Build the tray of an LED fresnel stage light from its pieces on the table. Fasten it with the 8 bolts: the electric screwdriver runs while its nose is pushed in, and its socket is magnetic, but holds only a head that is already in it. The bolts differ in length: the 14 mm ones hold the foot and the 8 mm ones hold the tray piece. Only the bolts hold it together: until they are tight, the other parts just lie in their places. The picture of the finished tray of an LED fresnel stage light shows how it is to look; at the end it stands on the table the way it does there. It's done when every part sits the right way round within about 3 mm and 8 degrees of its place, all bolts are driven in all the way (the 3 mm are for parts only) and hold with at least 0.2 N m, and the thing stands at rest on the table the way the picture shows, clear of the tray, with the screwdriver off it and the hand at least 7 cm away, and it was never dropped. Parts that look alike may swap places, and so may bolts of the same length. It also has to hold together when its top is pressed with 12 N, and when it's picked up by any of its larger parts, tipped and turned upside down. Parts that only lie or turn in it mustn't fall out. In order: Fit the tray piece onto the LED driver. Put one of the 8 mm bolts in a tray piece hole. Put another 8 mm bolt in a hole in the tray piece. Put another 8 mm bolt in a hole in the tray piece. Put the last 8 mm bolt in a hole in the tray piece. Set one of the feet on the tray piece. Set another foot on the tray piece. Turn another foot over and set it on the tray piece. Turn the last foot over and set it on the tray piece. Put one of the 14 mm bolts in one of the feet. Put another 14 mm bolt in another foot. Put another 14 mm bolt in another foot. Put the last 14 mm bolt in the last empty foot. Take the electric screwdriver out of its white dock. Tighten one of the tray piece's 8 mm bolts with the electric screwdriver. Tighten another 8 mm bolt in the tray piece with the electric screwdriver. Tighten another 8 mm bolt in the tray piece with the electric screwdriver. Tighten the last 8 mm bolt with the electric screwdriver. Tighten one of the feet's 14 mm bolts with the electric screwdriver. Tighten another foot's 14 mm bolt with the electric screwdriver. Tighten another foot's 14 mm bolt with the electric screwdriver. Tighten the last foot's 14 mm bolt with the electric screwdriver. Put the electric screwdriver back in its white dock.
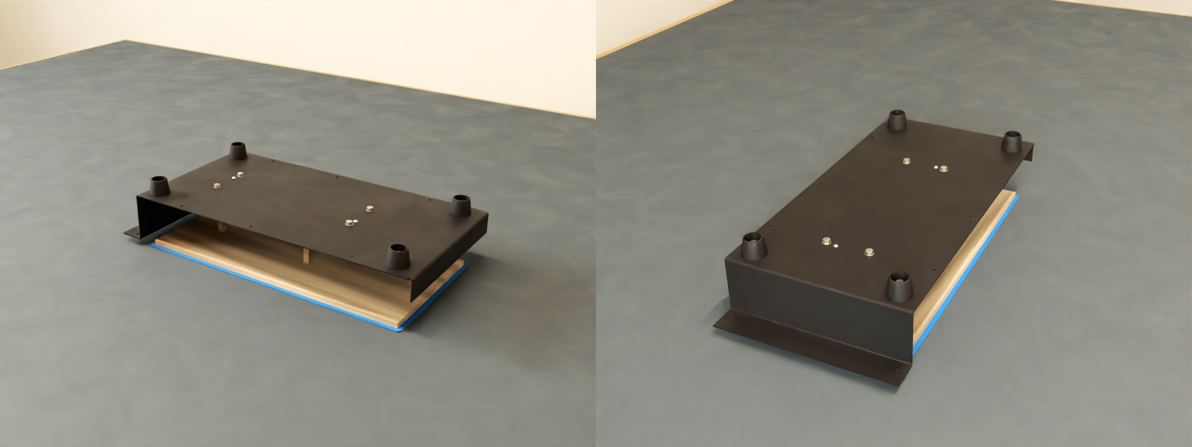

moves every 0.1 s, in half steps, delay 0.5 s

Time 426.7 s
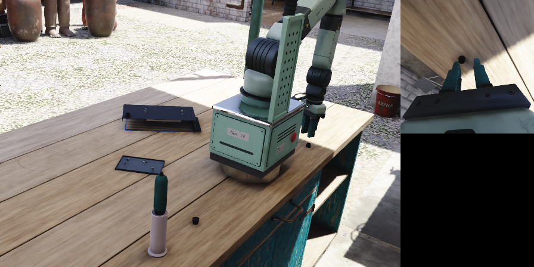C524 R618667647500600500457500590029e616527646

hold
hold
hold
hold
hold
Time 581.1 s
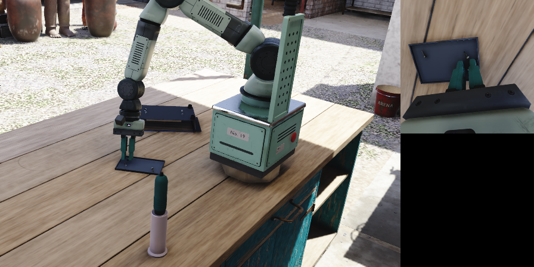C524 R453674585499597476400500503013e481541613

hold
hold
hold
hold
hold
hold
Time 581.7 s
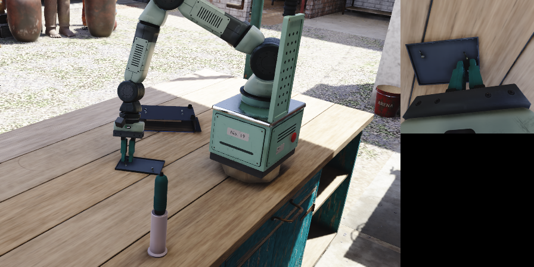C524 R453675585499597476400500503013e480542613

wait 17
R500494500
R500488502
R503476508498502498500
R506464516498504496500
R509450527495508492500
R516440539491510489500
R521432550489514487500e546458560
R526430560485516485500
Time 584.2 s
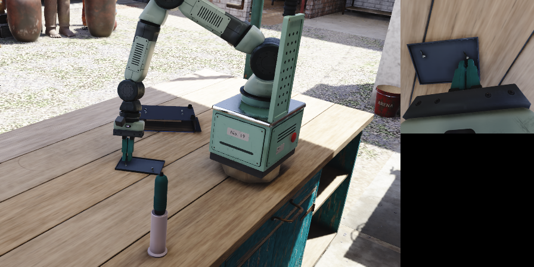C524 R453674585499597476400500503006e481541613

R530432563480518484500
R532434565479520486500
R530440565477520488500
R528446566473520491500
R526450562471522493500
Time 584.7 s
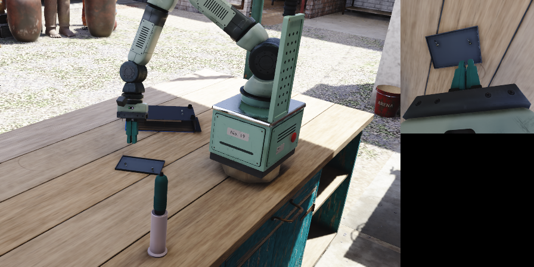C524 R456660594504595470401508511006e489531622

R524456558472522497500
R522464558472522501500
R521472556470524503500
R519476554470524505500
R517480553473522509500
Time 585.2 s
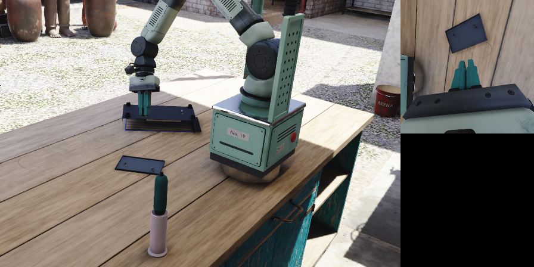C524 R465642612507586450406523526006e505524641

R517484553475522512500
R517488555475524514500
R515490555477524516500
R516492559480524518500
R516496559482524520500
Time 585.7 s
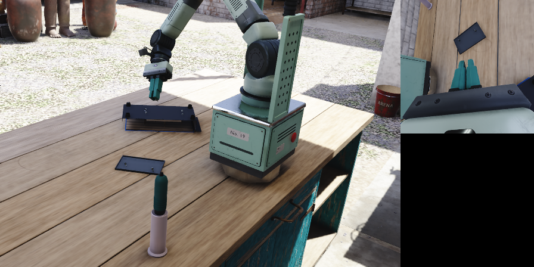C524 R470633628493569428413532538006e520526657

R518502559482526522500
R520508562484526522500
R524510564486526523500
R526512564488526523500
R530516565490526525500e575558531
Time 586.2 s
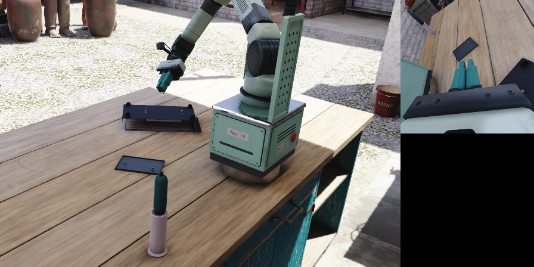C524 R475629643468549419419529550006e536533670

R536522565492526525500
R540526564494526525500
R540530562496526524500
R542532560496526524500
R546536560498528524500
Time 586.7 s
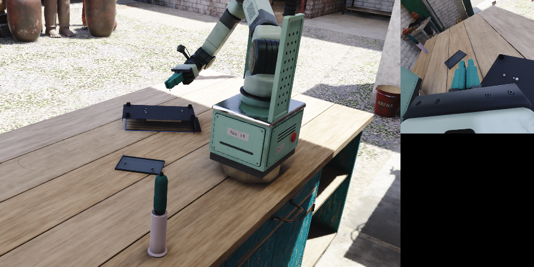C524 R481631660441528425427521565006e554546681

R546538556500526524500
R543540550500522522500
R534540539502518516500
R525538526501512510500
R516534517501508506500
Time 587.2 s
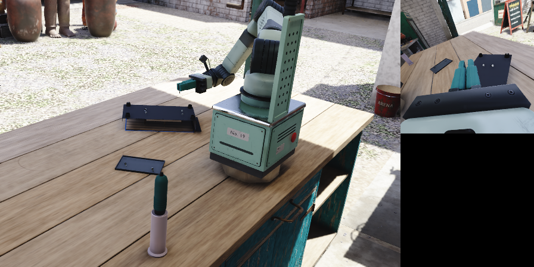C524 R490637676421510439440510579006e573564686

R505528508e508534497
R500522502
R498514500
R500510500
hold
